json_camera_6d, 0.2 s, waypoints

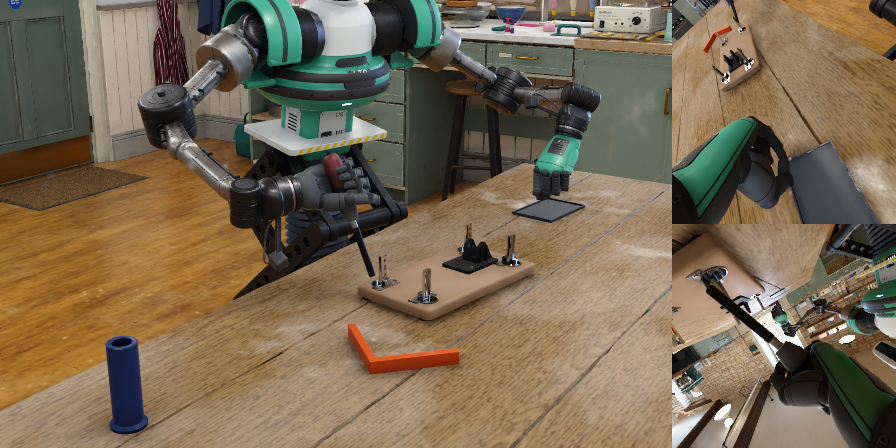R 70 -65 1481, 94 -22 -26, 26 -3 96, 0, tips 35 63 103, 19 37 70, 5 35 70, -9 31 65, -22 29 64. L 445 -54 1925, 6 86 51, 60 -44 67, 0, tips 18 -41 105, 19 -54 107, 7 -44 67, -10 -42 60, -21 -41 54. Base. Camera 594, -1 -95 -31
{"right": {"position": [0.070, -0.065, 1.481], "rotation": [0.222, 0.975, -0.028, 0.262, -0.032, 0.965], "gripper": 0.000, "thumb": [0.035, 0.063, 0.103], "index": [0.019, 0.037, 0.070], "middle": [0.005, 0.035, 0.070], "ring": [-0.009, 0.031, 0.065], "little": [-0.022, 0.029, 0.064]}, "left": {"position": [0.445, -0.054, 1.925], "rotation": [-0.800, -0.263, 0.539, 0.597, -0.438, 0.672], "gripper": 0.000, "thumb": [0.018, -0.041, 0.105], "index": [0.019, -0.054, 0.107], "middle": [0.007, -0.044, 0.067], "ring": [-0.010, -0.042, 0.060], "little": [-0.021, -0.041, 0.054]}, "base": [0.000, 0.000, 0.000]}

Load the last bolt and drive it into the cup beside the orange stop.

{"right": {"position": [0.070, -0.065, 1.481], "rotation": [0.217, 0.976, -0.027, 0.260, -0.031, 0.965], "gripper": 0.000, "thumb": [0.035, 0.065, 0.102], "index": [0.020, 0.044, 0.055], "middle": [0.006, 0.042, 0.057], "ring": [-0.011, 0.042, 0.054], "little": [-0.022, 0.040, 0.049]}, "left": {"position": [0.441, -0.056, 1.917], "rotation": [-0.886, -0.206, 0.415, 0.459, -0.509, 0.728], "gripper": 0.000, "thumb": [0.018, -0.043, 0.104], "index": [0.019, -0.053, 0.106], "middle": [0.006, -0.045, 0.067], "ring": [-0.010, -0.042, 0.060], "little": [-0.022, -0.041, 0.053]}, "base": [0.000, 0.000, 0.000]}
